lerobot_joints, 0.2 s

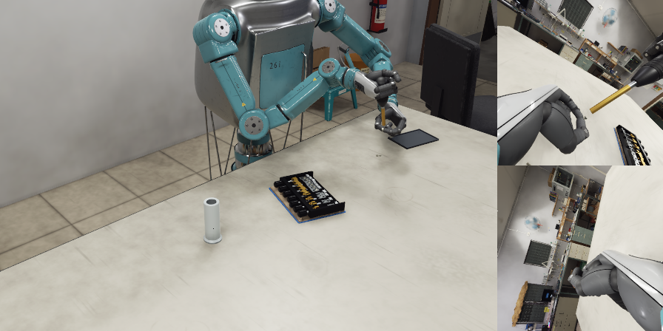R joints 37 -2 -47 111 -39 -63 164, 576 38 317, 73 62 28, 67 -61 -42, 0, tips 36 63 103, 20 34 72, 5 34 71. L joints 34 50 -54 111 35 -13 101, 498 84 113, 8 -96 -28, -98 -12 14, 0, tips 18 -41 105, 19 -53 107, 6 -45 63. Torso joints 262. Base. Camera 1350 -1232 823, -65 58 -48, 67 75 0
{"right_j1.pos": 36.7, "right_j2.pos": -2.0, "right_j3.pos": -47.4, "right_j4.pos": 110.5, "right_j5.pos": -39.1, "right_j6.pos": -62.8, "right_j7.pos": 164.1, "right_grip.pos": 0, "right_thumb_x.pos": 35.8, "right_thumb_y.pos": 62.8, "right_thumb_z.pos": 102.6, "right_index_x.pos": 19.5, "right_index_y.pos": 34.5, "right_index_z.pos": 72.3, "right_middle_x.pos": 5.4, "right_middle_y.pos": 33.5, "right_middle_z.pos": 71.3, "left_j1.pos": 34.2, "left_j2.pos": 50.1, "left_j3.pos": -54.4, "left_j4.pos": 110.7, "left_j5.pos": 34.9, "left_j6.pos": -12.9, "left_j7.pos": 100.7, "left_grip.pos": 0, "left_thumb_x.pos": 17.6, "left_thumb_y.pos": -40.9, "left_thumb_z.pos": 105.3, "left_index_x.pos": 19.0, "left_index_y.pos": -53.2, "left_index_z.pos": 107.3, "left_middle_x.pos": 6.4, "left_middle_y.pos": -45.0, "left_middle_z.pos": 62.8, "t1.pos": 261.7, "forward.pos": 0.0, "left.pos": 0.0, "turn_left.pos": 0.0}

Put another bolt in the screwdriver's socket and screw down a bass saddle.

{"right_j1.pos": 36.8, "right_j2.pos": -2.1, "right_j3.pos": -47.3, "right_j4.pos": 110.6, "right_j5.pos": -38.9, "right_j6.pos": -63.2, "right_j7.pos": 163.8, "right_grip.pos": 0, "right_thumb_x.pos": 34.0, "right_thumb_y.pos": 65.4, "right_thumb_z.pos": 101.3, "right_index_x.pos": 21.6, "right_index_y.pos": 44.5, "right_index_z.pos": 56.7, "right_middle_x.pos": 6.3, "right_middle_y.pos": 44.5, "right_middle_z.pos": 57.2, "left_j1.pos": 34.0, "left_j2.pos": 49.7, "left_j3.pos": -53.6, "left_j4.pos": 111.5, "left_j5.pos": 34.6, "left_j6.pos": -14.1, "left_j7.pos": 101.0, "left_grip.pos": 0, "left_thumb_x.pos": 18.3, "left_thumb_y.pos": -47.3, "left_thumb_z.pos": 101.7, "left_index_x.pos": 20.0, "left_index_y.pos": -47.1, "left_index_z.pos": 103.7, "left_middle_x.pos": 6.4, "left_middle_y.pos": -45.1, "left_middle_z.pos": 62.7, "t1.pos": 261.8, "forward.pos": 0.0, "left.pos": 0.0, "turn_left.pos": 0.0}
